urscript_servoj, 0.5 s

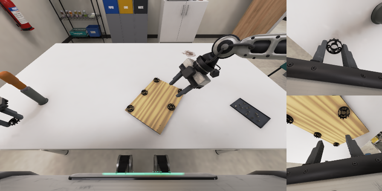R joints 110 56 -120 113 -63 53 113, 403 -146 131, 0 48 -88, -93 -32 -17, 56. L joints 95 99 -109 87 -85 77 31, 289 576 50, 0 -9 -100, 70 -71 7, 37. Torso joints 345. Base. Head 0 52. Camera 115 0 450, 62 0 -79, 0 -100 0
servoj([1.9235, 0.9725, -2.0862, 1.9779, -1.1043, 0.9182, 1.9710]) # right
rq_move(124) # right
servoj([1.6621, 1.7360, -1.9097, 1.5249, -1.4811, 1.3426, 0.5471]) # left
rq_move(169) # left
set_torso([0.345])
set_base([0.000, 0.000, 0.0000])
set_head([-0.0016, 0.9080])

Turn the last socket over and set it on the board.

servoj([1.6008, 1.0827, -1.8981, 1.8949, -0.5049, 0.7262, 1.9958]) # right
servoj([1.6665, 1.7178, -1.8820, 1.5235, -1.2569, 1.4214, 0.5418]) # left
rq_move(192) # left
set_base([0.000, 0.000, 0.0001])
set_head([-0.0003, 0.9060])
